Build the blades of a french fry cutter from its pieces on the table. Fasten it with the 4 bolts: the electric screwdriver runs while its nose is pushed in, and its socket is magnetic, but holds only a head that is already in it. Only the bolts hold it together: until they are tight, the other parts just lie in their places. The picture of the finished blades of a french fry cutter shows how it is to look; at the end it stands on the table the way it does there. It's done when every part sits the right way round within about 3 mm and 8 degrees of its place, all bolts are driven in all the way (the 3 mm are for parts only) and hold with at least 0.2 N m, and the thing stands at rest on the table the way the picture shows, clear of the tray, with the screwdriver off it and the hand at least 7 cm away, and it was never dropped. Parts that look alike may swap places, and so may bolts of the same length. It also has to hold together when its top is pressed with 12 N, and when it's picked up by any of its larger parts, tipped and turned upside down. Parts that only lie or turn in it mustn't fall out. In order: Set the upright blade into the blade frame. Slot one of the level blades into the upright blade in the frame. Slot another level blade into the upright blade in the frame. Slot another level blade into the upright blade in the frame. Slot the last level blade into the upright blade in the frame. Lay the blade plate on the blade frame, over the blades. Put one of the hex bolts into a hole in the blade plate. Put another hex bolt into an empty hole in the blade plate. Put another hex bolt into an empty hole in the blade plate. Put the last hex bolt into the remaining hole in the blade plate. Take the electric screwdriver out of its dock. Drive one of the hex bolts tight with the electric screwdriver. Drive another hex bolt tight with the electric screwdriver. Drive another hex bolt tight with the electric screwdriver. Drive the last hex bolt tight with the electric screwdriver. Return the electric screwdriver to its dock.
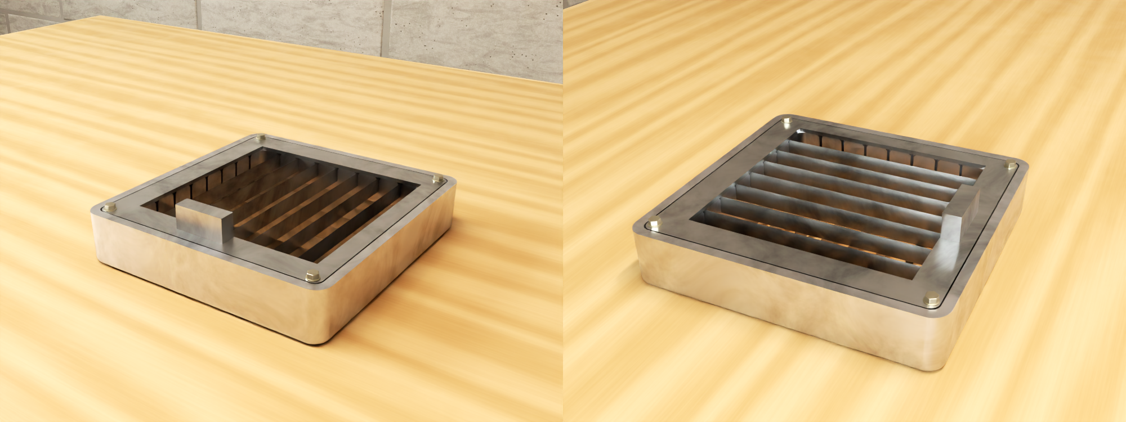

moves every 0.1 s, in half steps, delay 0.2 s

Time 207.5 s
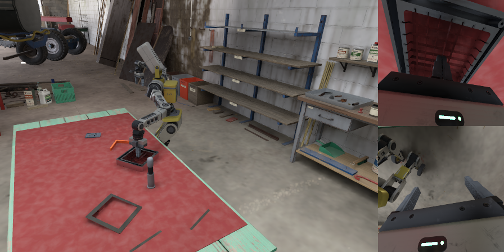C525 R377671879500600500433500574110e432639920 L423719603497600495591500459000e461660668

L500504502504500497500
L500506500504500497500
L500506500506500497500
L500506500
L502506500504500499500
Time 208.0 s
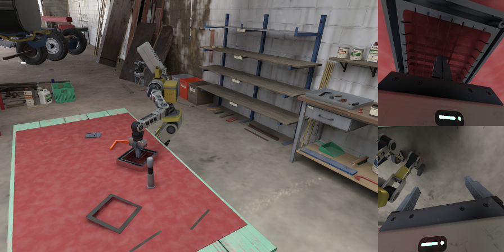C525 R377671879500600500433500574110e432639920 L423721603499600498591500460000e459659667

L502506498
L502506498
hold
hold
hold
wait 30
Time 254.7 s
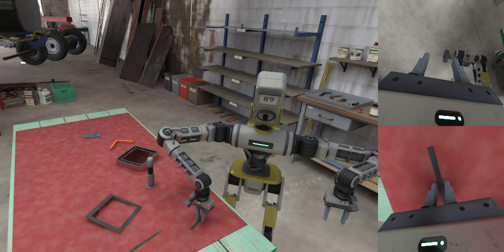C525 R521728477500600500419500558018e476642524 L659698448500600500405500531056e720646488

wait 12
R500510502
hold
hold
hold
hold
hold
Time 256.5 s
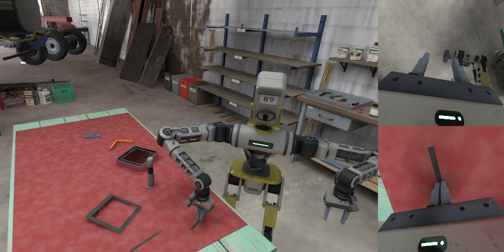C525 R521728476500600500419500558002e476642524 L659698448500600500405500531056e720646488

hold
hold
hold
hold
hold
hold
hold
hold
hold
hold
hold
hold
hold
hold
hold
hold
hold
hold
hold
hold
hold
hold
hold
hold
hold
hold
hold
hold
hold
hold
hold
R498510502
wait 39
R503510504502500500528
R509508506
R521508515
R528506532
R537506546
R535506547502500500500e502500498
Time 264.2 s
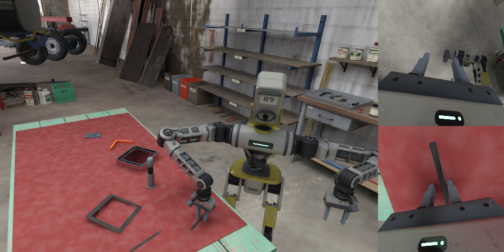C525 R523728477500600499419500558030e476642523 L659698448500600500405500531056e720646488

R529506537502502500500
R526506518502506500500
R524506500502512498500
R528506485502524498500
R529506470502534500500
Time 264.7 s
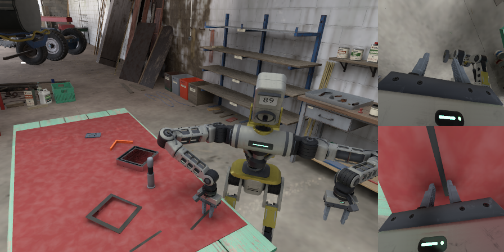C525 R531728484499600499421500561029e477643522 L659698448500600500405500531056e719647488

R528506462500538500500
R523508459498538498500
R520508456498538498500
R517504460500534500500e522500465
R510492468500524500500
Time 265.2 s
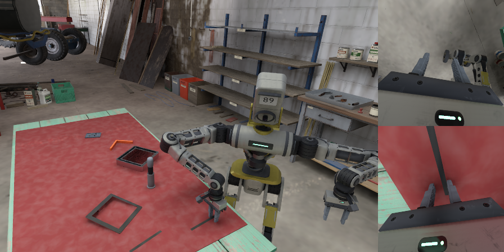C525 R537728477500600500444500583028e481644514 L659698448500600499405500531056e719647488

R503482481
R495480495498490500500
R487486496500476500540
R485494497500468500540
R483498497500462500540
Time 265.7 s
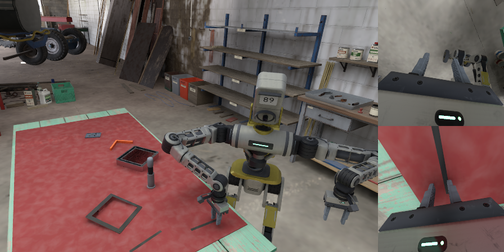C525 R539725471500600500453500588030e484643509 L659698448500600500405500531056e720647488

R482498499500460500527
R481498497500462500500
R483500497500462500500
R483500497500462500500
R483500497500462500500
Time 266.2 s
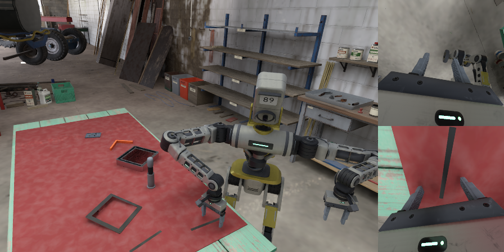C525 R534724471500600500424500564090e482642513 L659698448500600500405500531056e719647488

R483502497500462500500e497492507
R483502497500462500500
R483500497500462500500
R481498497500462500500
R481498497500462500500
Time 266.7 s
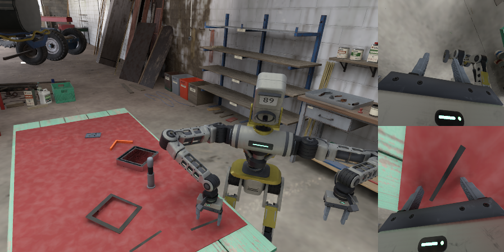C525 R529724470500600500406500533090e480641515 L659698448500600500405500531056e720647488

R483500497500462500500
R483500497500462500500
R481500497500462500500
R481500497498462500500
R483500497498462500500
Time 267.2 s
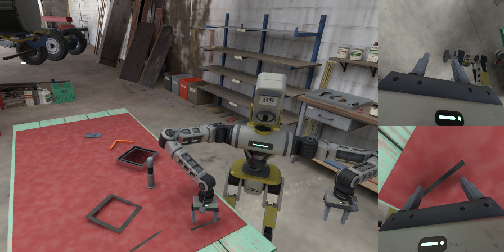C525 R524724469500600500400500497090e479641518 L659698448500600500405500531056e719647488

R483498497500462500500
R483498495500462500500e499492504
R483500495500464500500
R485500497500468502500
R489500498500476502500
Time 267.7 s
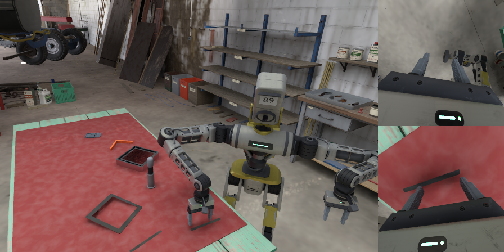C525 R519723468500600500408500462090e478641520 L659698448500600500405500531056e719647488

R496500499500488500500
hold
R500500500
R500500500500500500500
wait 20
R498504500500498498500
R496514499502494498500
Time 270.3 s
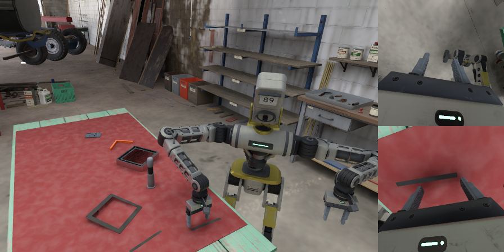C525 R518724468500600500414500449090e477640521 L659698448500600500405500531056e719647488

R494520499502494498500
R496518501502496498500
R502514502
R508510499
R517506503
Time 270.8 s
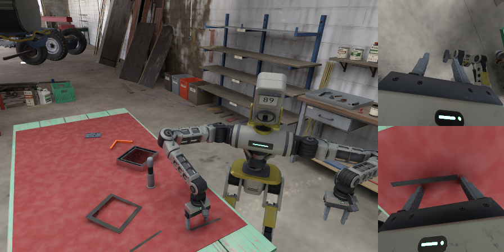C525 R517727468502600501416502445090e477642521 L659698448500600500405500531056e719647488

R528506511
R542504519
R552504527
R554504531
R557502532
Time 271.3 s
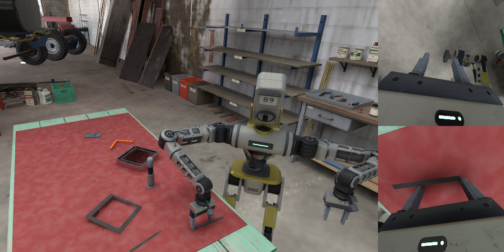C525 R523728470501600500416501446091e478643519 L659698448500600500405500531056e719647488

R556500530
R554500527e516498475
R554502527
R554502527
R554504529
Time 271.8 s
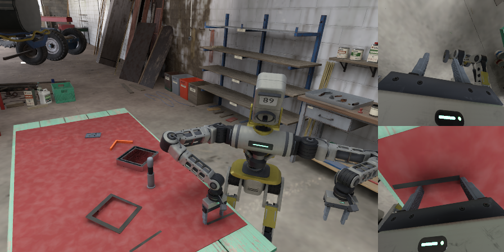C525 R538728478501600500416501445090e481643513 L659698448500600500405500531056e720647488

R549504526
R538498521
R523490514
R507478505500498500500
R500468502502494500500
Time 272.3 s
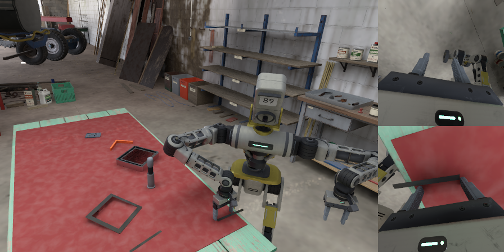C525 R550727484501600501416502445090e486644506 L659698448500600500405500531056e719647488

R505474503504486501500
R513488506509474504460
R521498506511466506460
R525500506513464504464e536494461
R525502506513464504500
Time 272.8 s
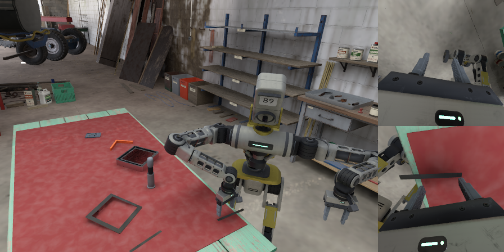C525 R552722486499600506425503434066e488641504 L659698448500600500405500531056e719647488

R523502506515466503500
R524504508514466501500
R524502508514464499500
R522502508514464499500
R523502506516466499500
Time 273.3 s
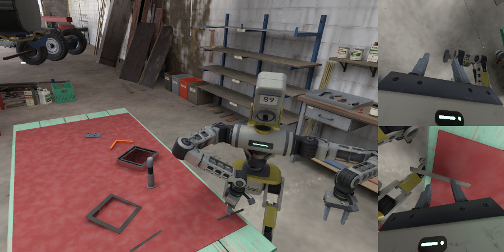C525 R559723488492598517451511414046e497641494 L659698448500600500405500531056e719646488

R523502506516466499500
R523500506516466497500
R524500508516466497500
R524502508518466497500
R524502508517468495500
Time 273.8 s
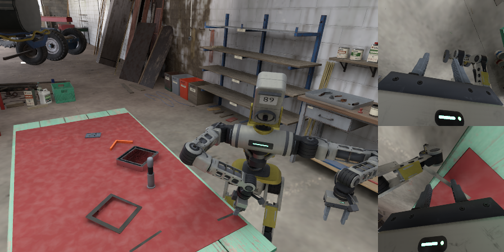C525 R565723489486595528482526405046e506644488 L659698448500600500405500531056e719646488

R523500506517468495500
R524500508519468494500
R524500508519468492500
R523500506519468492500
R523500506519468492500
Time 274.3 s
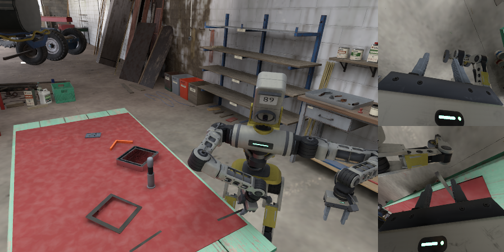C525 R572723491480590539513542410046e516648483 L659698448500600500405500531056e720646488

R521502506519472492500
R519502505515478493500
R513502504509486494500
R505502503504494497500
R500500500
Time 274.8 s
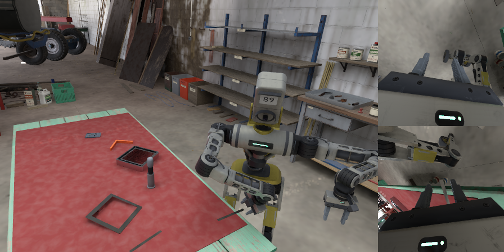C525 R578723493475584548538554425046e524653480 L659698448500600500405500531056e720646488

hold
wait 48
R498502502500500500476
R495510505500496500500
R493516507
R495516507
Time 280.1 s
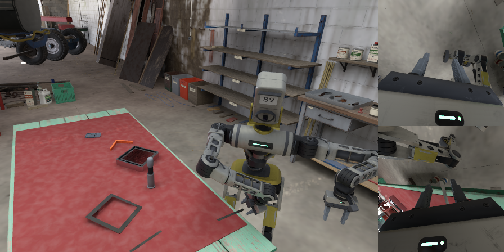C525 R578723493475584548539554426044e525654480 L659698448500600500405500531056e720646488

R495514507500498500500
R496514509
R496514509
R495514507
R497510505
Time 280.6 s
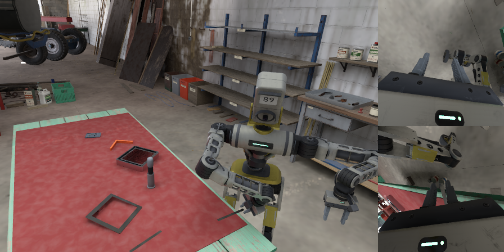C525 R576727495473584547541554427022e524656480 L659698448500600500405500531056e720646488

hold
hold
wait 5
R500500500500500500490
hold
R500500500500500500497
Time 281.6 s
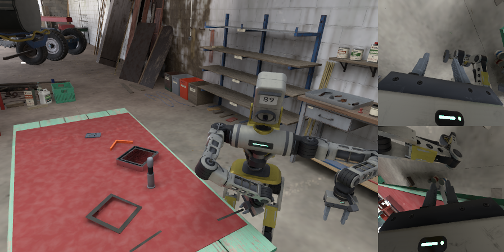C525 R576729496473584547541554427022e524657481 L659698448500600500405500531056e720646488

hold
hold
hold
R500500500500500500497
hold
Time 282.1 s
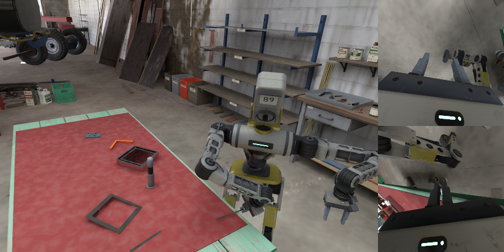C525 R576729496473584547541554427007e524657481 L659698448500600500405500531056e720646488

hold
hold
hold
hold
hold
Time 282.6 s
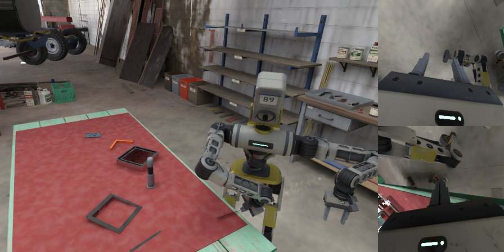C525 R576729496473584547541554427001e524657481 L659698448500600500405500531056e720646488

hold
hold
hold
hold
hold
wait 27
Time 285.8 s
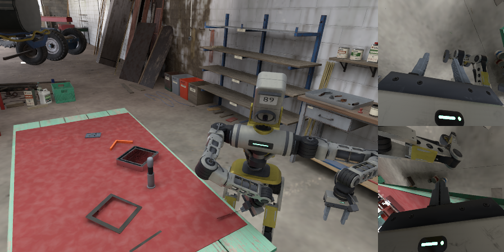C525 R576729496473584547541554427001e524657481 L659698448500600500405500531056e720646488

hold
hold
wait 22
R500502500498500498500
R502502498488500492500
R502502498479500485500
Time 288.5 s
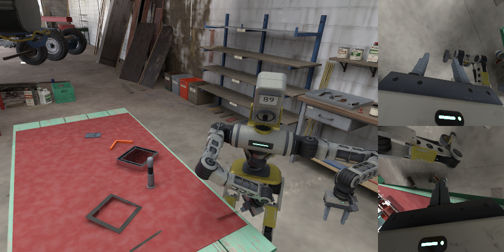C525 R576729496473584547541554427001e524657481 L659698448500600500405500531056e720646488

R500502498472500483500e469474508
R500502498468500481500
R501500496464500480500
R501500496462500479500
R502502498464500480500
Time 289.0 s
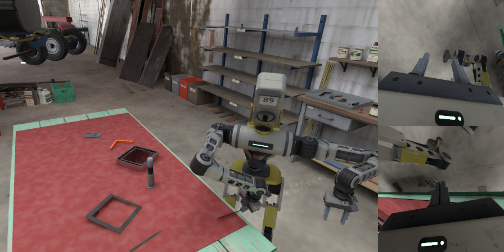C525 R576730496484594529546533417001e517652482 L659698448500600500405500531056e720647488

R502500498469500483507
R502500500482500489500
hold
hold
R500498500
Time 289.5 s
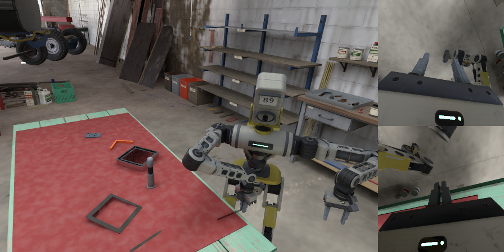C525 R576730495500600500549500413005e509649486 L659698448500600500405500531056e719647488

R500490500
R496484499
R484488493
R471494485
R460498479
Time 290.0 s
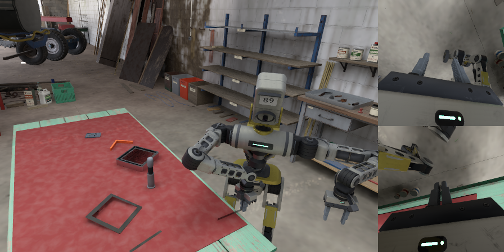C525 R576728495500600500548500413005e509648486 L659698448500600500405500531056e719647488

R455500476
R454502472
R454502472
R459500477
R469500483500500500495
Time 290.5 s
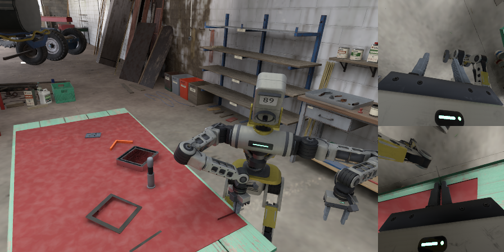C525 R566727489500600500549500413005e499645493 L659698448500600500405500531056e719647488

R484500491
hold
hold
hold
hold
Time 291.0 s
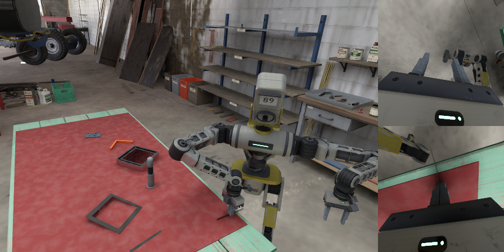C525 R559727485500600500549500413000e493644498 L659698448500600500405500531056e719647488

R500496500
R500484500
R500468500
R498450498
R489440494
R473452485
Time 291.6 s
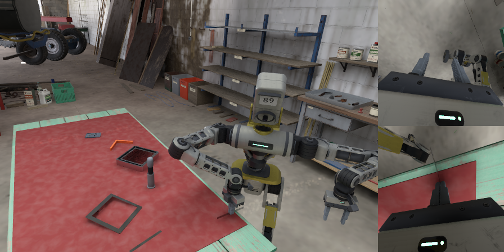C525 R559724485500600500549500413000e493642498 L659698448500600500405500531056e719647488

R454468472
R438480458e469484542
R426486452
R424488453
R430490460
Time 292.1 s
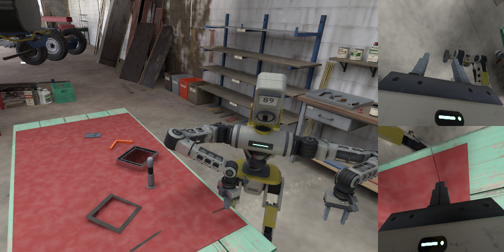C525 R549712479500600500549500413000e486635507 L659698448500600500405500531056e719647488

R450492468
R470496481
R486498490
R495500497500500502500
hold
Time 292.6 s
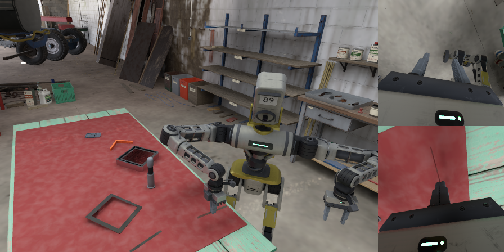C525 R534710470501600500549500413000e481635515 L659698448500600500405500531056e720647488

hold
hold
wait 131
R498500500
R488498502500508500500
R477498506500518500500
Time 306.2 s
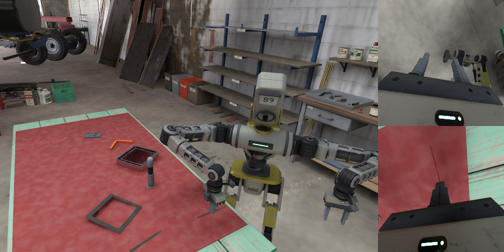C525 R533710470500600500549500413000e481635515 L659698448500600500405500531056e719647488

R457496510500532500500
R439494513500544500500
R426494516500552500500
R420494517500558500500e477502565
R415494515500562500500
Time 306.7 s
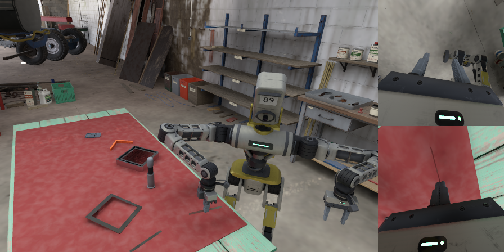C525 R524709472500600500528500404000e477636523 L659698448500600500405500531056e719647488

R415494515500564502500
R414496518500562502500
R412496518500562500500
R414494518500562500500
R416492517500562502500
